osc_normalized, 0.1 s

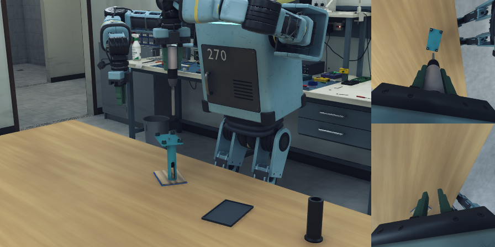R 366 -290 232, 0 0 -100, -87 -50 0, 24. L 396 33 402, -1 0 -100, -87 49 1, 32. Base. Camera 1469 1200 650, -67 -69 -27, -72 70 -1

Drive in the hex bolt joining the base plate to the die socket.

[0.000, 0.000, 0.000, 0.000, 0.000, 0.000, 0.56, 0.001, -0.014, -0.056, 0.000, 0.000, 0.000, 1.00, 0.000, 0.000, 0.000]
